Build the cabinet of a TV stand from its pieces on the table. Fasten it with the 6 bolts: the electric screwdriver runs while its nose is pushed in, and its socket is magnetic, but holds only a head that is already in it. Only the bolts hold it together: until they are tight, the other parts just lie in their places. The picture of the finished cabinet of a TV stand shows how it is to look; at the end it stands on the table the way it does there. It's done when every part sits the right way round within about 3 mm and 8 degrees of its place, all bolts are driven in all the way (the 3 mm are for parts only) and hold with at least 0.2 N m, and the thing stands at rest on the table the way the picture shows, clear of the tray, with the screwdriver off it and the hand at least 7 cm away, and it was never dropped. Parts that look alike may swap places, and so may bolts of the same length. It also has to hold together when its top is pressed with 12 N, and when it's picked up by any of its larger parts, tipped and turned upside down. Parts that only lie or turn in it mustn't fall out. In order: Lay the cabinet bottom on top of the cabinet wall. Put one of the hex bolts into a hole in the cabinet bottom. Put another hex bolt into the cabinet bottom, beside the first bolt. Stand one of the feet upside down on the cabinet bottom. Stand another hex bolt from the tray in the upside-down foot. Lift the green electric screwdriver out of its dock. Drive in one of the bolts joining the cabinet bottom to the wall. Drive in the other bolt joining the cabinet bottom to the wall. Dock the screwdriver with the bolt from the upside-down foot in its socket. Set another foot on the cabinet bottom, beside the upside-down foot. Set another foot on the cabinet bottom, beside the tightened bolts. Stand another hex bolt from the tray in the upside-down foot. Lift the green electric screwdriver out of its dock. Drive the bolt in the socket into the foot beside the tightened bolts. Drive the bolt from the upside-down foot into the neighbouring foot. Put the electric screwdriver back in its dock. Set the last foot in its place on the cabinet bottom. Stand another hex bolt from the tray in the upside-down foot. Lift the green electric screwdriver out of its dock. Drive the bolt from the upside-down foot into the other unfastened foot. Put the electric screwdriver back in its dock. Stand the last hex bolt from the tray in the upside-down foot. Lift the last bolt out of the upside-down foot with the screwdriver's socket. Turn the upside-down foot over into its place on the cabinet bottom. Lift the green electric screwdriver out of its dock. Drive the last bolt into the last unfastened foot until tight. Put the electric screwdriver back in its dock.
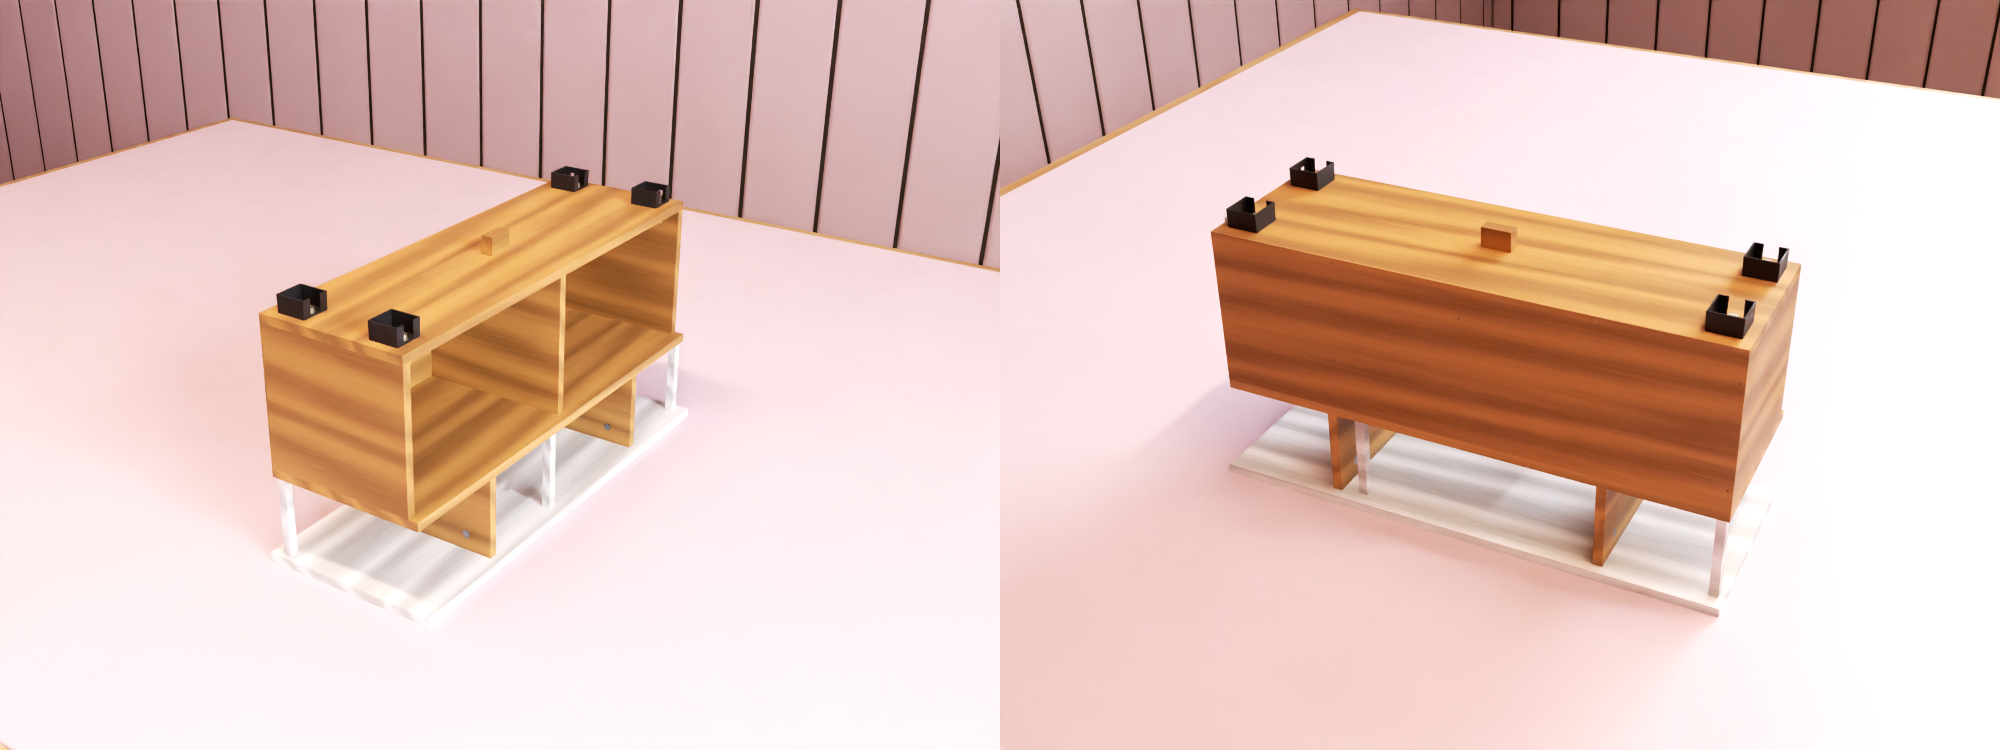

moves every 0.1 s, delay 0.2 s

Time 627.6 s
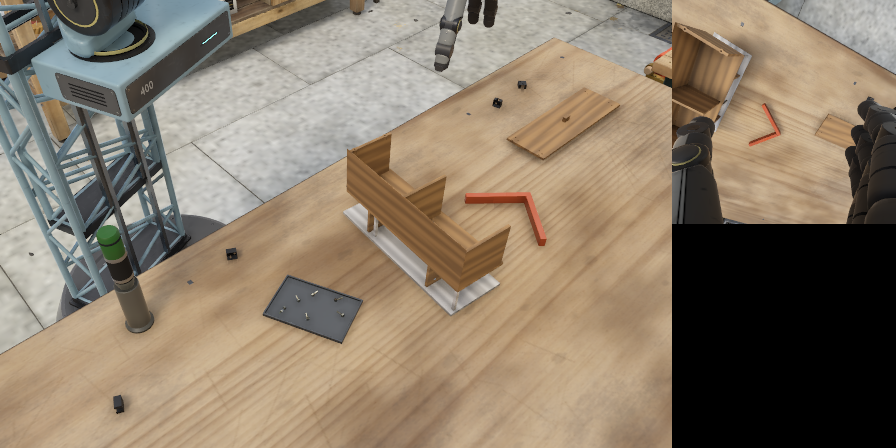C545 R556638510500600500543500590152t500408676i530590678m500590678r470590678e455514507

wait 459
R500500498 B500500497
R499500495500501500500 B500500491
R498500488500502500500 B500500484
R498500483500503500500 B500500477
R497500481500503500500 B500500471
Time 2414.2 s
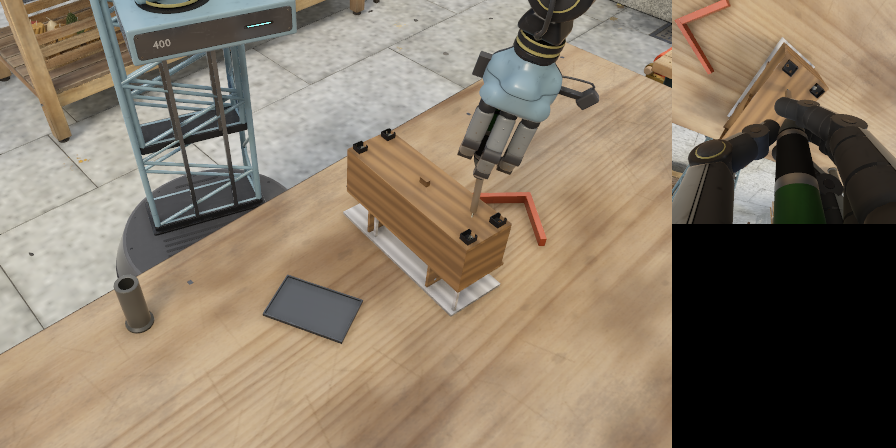C545 R558647436482598505468498405023t500484675i530499674m500530678r470497676e480545497

hold
hold
hold
Rr500499499
Rm500481494
hold
Rr500501500
Rr500501501
hold
hold
Rr500499500
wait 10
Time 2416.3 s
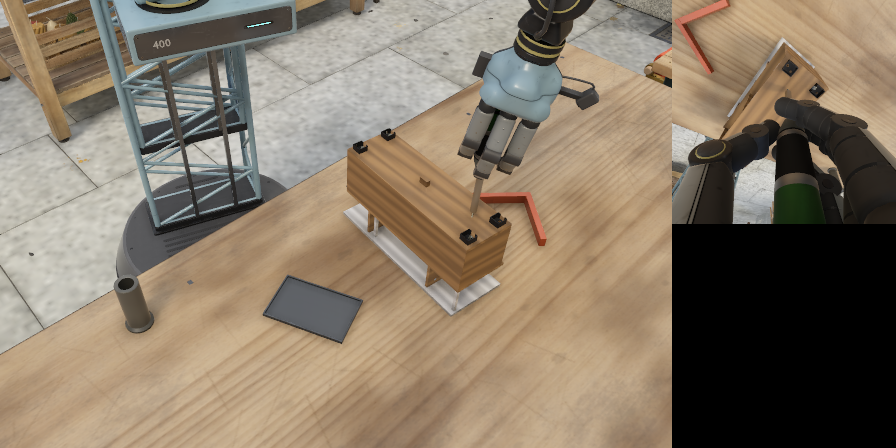C545 R558647436482598505468498405023t500484675i530499674m500530678r470496676e480545497

Rt500515494
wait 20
Rm500480494
hold
hold
hold
hold
Rt500514494r500501500
hold
hold
hold
Rr500499500
hold
hold
hold
hold
Rr500501500
hold
hold
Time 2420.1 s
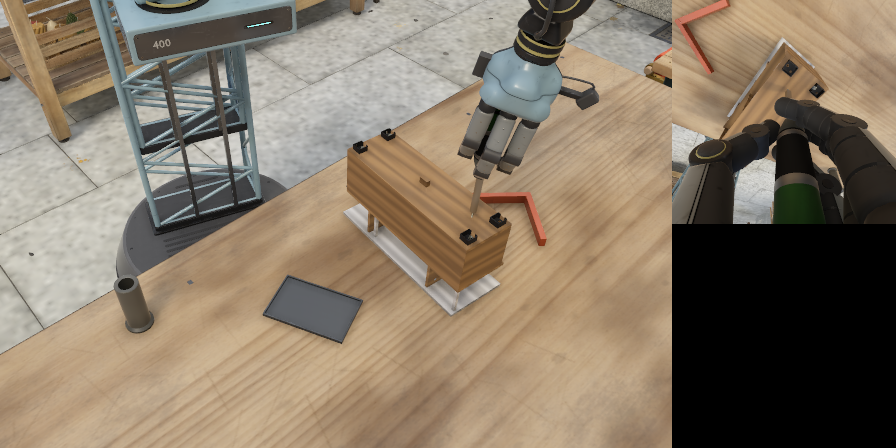C545 R558647436482598505468498405023t500484675i530499674m500530678r470497676e480545497

hold
Rr500499500
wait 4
Rr500501500
Rm500480493
hold
hold
Rr500499500
hold
hold
R500495500
R500488501
R506484499
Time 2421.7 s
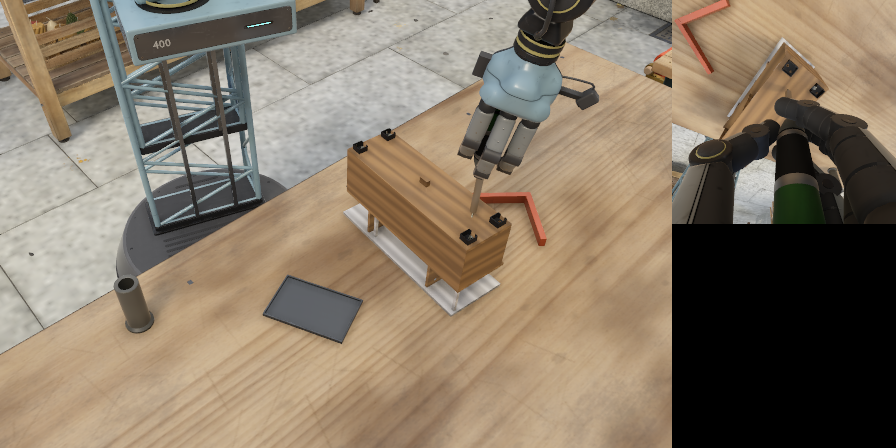C545 R558647436481598505468498405023t500484675i530499674m500530678r470496676e480545498

R517485497
R525492494
R526498495499500500500
R518502496
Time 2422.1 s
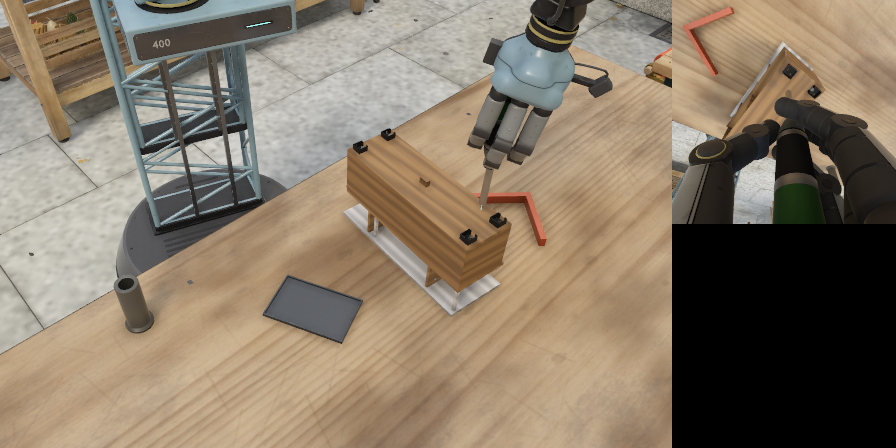C545 R563641434482598505468498405023t500484675i530499674m500530678r470496676e484548497

R508504498
R502505499
R499503500
hold
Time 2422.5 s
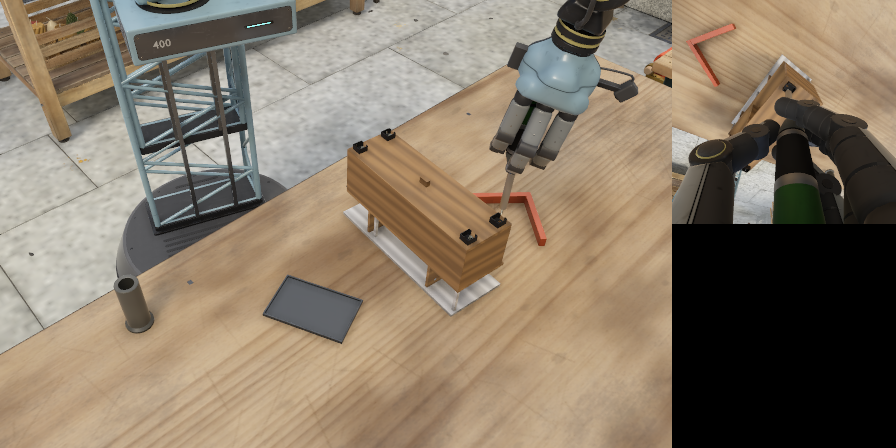C545 R568643433482598504468498405023t500484675i530499674m500530678r470496676e488553497

hold
hold
hold
hold
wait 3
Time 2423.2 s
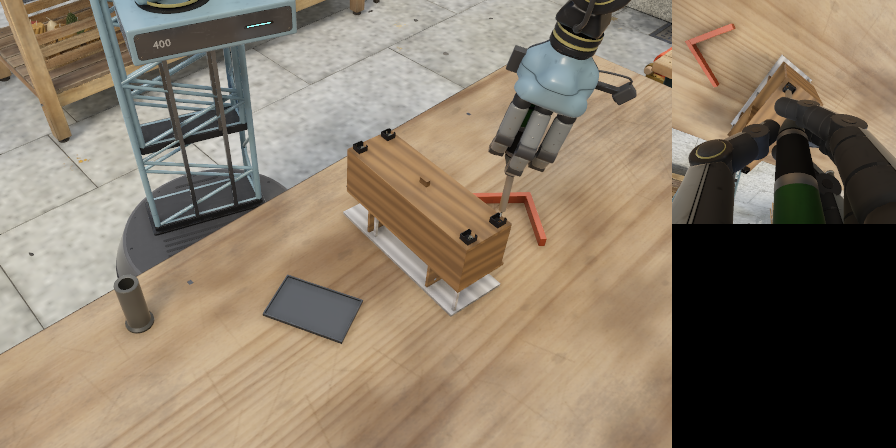C545 R568644433482598504468498405023t500484675i530499674m500530678r470496676e488553497

hold
hold
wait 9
Rm500479493
hold
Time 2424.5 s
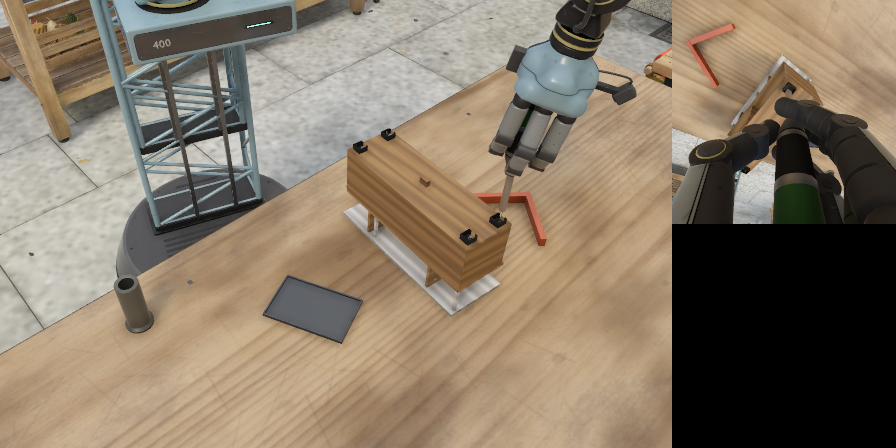C545 R568644433482598504468498405023t500484675i530499674m500530678r470496676e488553497

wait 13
Rt500513495
hold
hold
hold
hold
hold
hold
hold
hold
hold
hold
